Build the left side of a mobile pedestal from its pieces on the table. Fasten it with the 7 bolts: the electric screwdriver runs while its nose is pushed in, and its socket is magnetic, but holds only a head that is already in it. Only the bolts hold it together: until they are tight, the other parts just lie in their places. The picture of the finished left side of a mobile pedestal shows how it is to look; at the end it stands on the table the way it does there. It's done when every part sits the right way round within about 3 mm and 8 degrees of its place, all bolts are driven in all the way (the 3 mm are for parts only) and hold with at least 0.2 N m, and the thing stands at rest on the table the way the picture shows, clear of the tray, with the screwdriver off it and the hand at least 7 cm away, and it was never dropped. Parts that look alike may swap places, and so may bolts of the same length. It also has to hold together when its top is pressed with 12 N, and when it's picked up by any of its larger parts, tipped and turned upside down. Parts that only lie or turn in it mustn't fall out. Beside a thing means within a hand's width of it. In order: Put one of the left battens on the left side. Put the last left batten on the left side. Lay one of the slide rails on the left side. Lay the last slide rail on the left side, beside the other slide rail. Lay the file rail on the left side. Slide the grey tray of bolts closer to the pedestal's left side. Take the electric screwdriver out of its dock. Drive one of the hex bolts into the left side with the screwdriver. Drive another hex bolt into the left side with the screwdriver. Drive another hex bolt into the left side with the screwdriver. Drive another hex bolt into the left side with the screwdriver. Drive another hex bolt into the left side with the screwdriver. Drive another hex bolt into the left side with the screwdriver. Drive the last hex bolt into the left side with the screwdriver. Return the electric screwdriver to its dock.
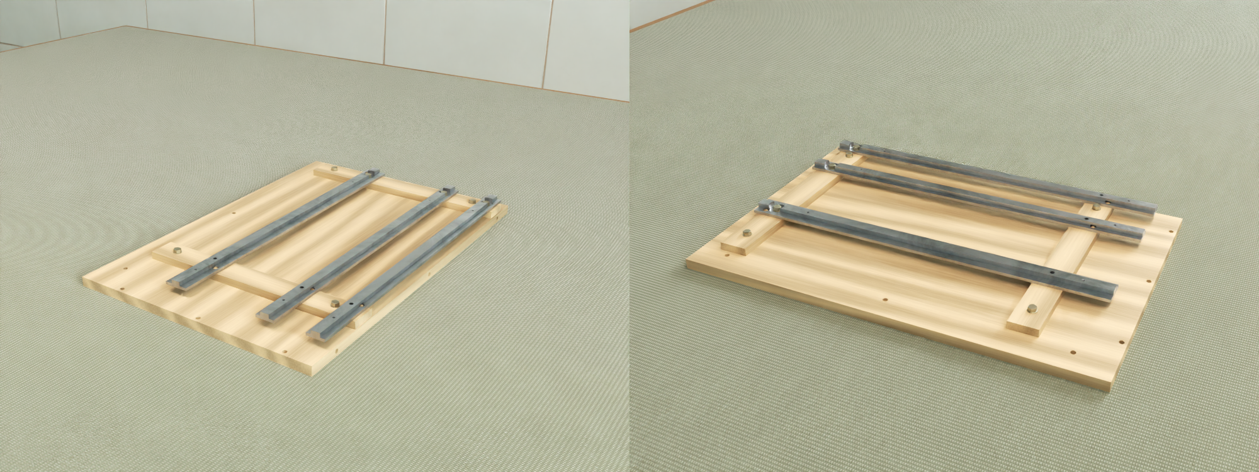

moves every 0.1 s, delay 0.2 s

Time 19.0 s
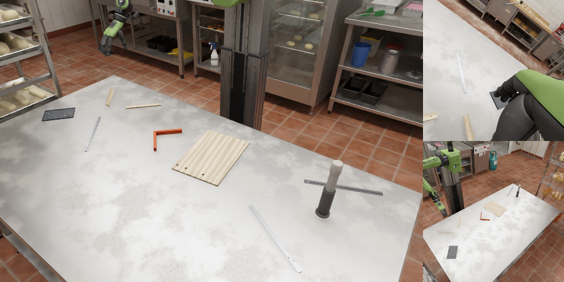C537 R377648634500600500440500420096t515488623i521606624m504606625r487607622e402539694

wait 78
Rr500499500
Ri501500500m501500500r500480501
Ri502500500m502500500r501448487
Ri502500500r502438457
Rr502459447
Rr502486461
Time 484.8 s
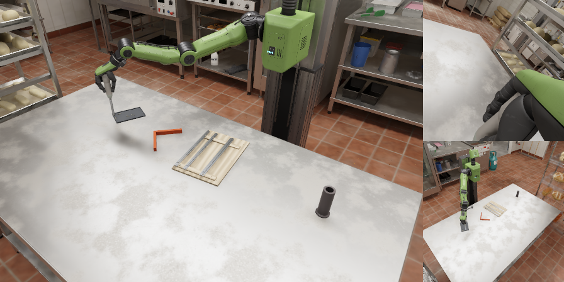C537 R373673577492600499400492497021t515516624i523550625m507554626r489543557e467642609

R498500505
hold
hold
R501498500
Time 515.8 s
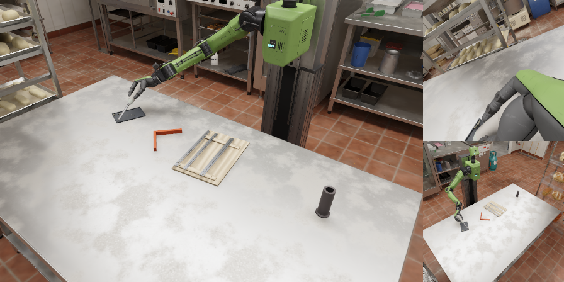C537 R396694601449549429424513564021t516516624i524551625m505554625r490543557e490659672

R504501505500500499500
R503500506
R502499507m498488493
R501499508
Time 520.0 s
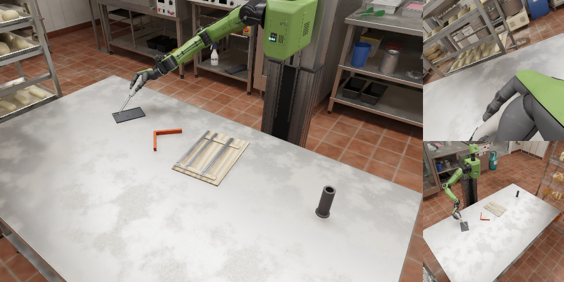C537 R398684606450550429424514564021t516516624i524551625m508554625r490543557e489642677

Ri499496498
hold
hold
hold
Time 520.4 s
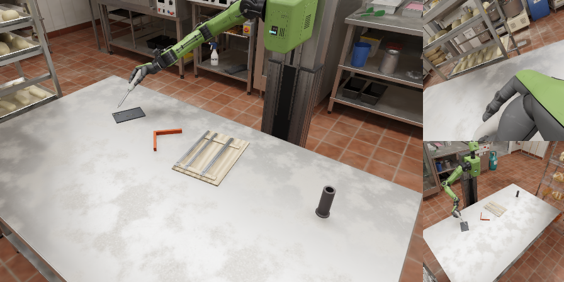C537 R398679606450550429424514564021t516516624i524551625m508554625r490543557e489638677

hold
hold
Rt500521496
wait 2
R501499497 B500500506
R502500491500499500500 B500500515
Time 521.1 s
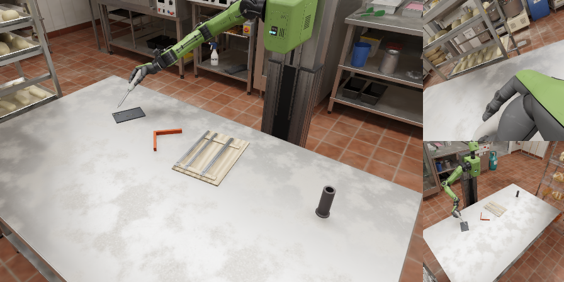C537 R398679606450550429424514564021t517516624i524551625m508554625r490543557e489638677

R503500480500498500500 B500500526
R504500472500496500500 B500500536
R505499469500496501500 B500500546
R506500470500496500500 B500500555
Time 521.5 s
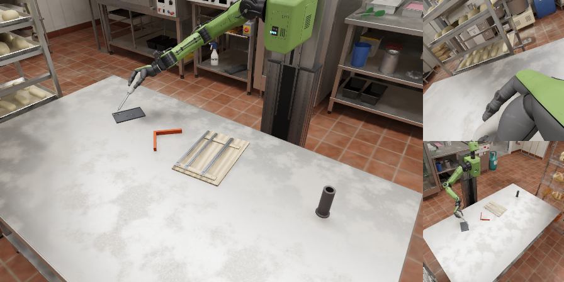C537 R399679591454549426420514558021t517516624i524551625m508554625r490543557e487645665

R508500472500496500500 B500500562
R509499474500496500500 B500500568
R509498478500496500500 B500500573
R509499482500497500500 B500500578
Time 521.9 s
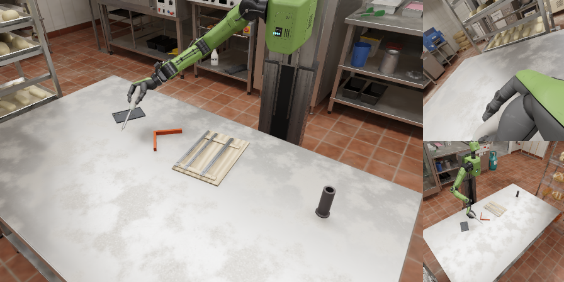C537 R410679548472549418409513539021t517516624i524551625m508554625r490543557e484653638

R509499486500498500500t501521496 B500500582
R508499489500498500500 B500500584
R507499492 B500500584
B500500583
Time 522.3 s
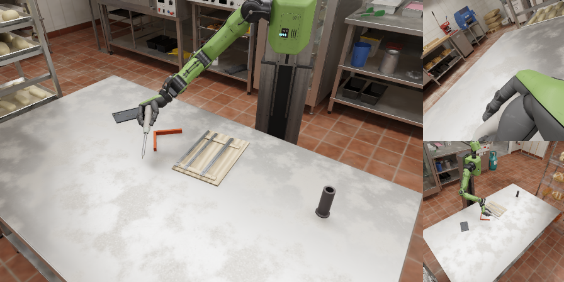C537 R435679503495549413402513513021t517516624i524551625m508554625r490543557e486656608

R501499501 B500500581
R498500504 B500500577
R495499506 B500500572
R491499508500501499500 B500500566
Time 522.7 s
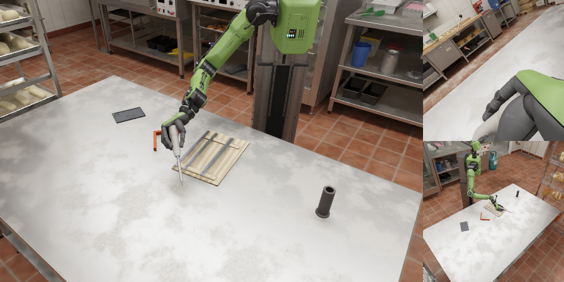C537 R468679468516549414401513489021t517516624i524551625m508554625r490543557e491656584

R488499510500502499500t500521496 B500500559
R485499512500503499500 B500500551
R481498513500503500500 B500500542
R478499514500503500500 B500500533
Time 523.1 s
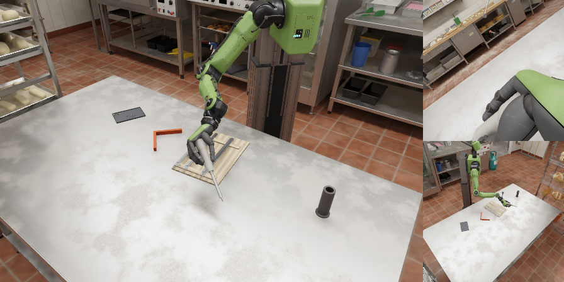C537 R493679451530549418405513473021t517516624i524551625m508554625r490543557e494653570

R476499515501504499500 B500500523
R474499516501504499500 B500500512
R473499516501504499500
R476499515501503500500
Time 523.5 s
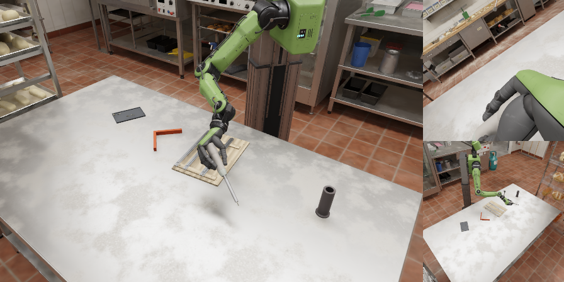C537 R498679448533549419406514470021t517516624i524551625m508554625r490543557e489646567

R483499511501503500500
R491499506
R497500503
hold
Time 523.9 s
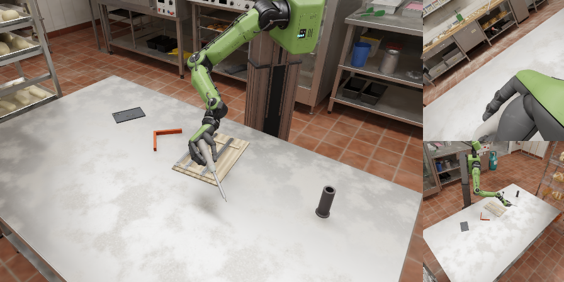C537 R489679453529549418404514474021t517516624i524551625m508554625r490543557e483639569

hold
hold
hold
hold
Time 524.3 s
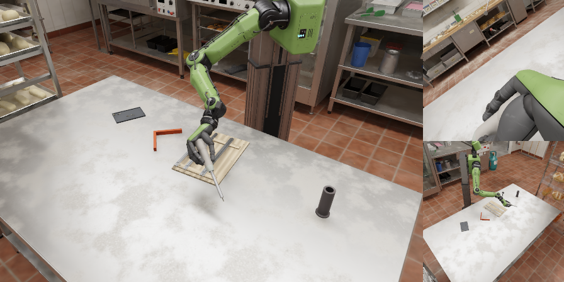C537 R489679454529550418404514475021t517516624i524551625m508554625r490543557e483638570

hold
hold
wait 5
R502499501501500502500
R503499501502500503500
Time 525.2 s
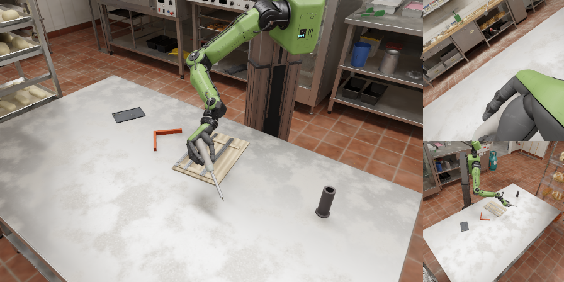C537 R489679454529550418404514475021t517516624i524551625m508554625r490543557e483638570

R504499500503501504500
R505499500503501504500
R506498501504501505500
R506497502505501506500
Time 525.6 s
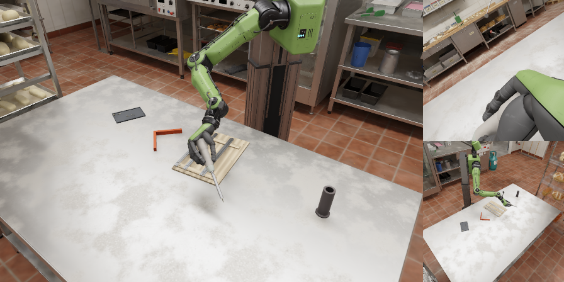C537 R490679454526554420403510476021t517516624i524551625m508554625r490543557e485641569

R507497501506501508500
R509496500508501509500
R510494500511502510500
R510492501513502511500
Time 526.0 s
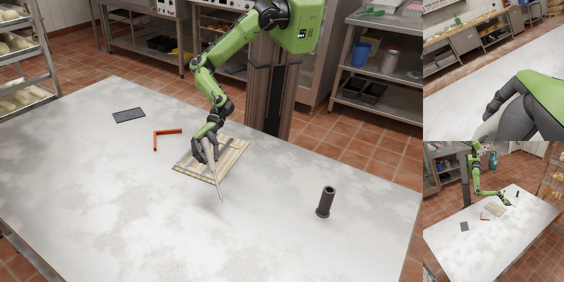C537 R492678454518563425402501478021t517516624i524551625m508554625r490543557e488644567

R510490502515502510500
R509489504517502509500
R508487504518502508500
R506486505518501507500
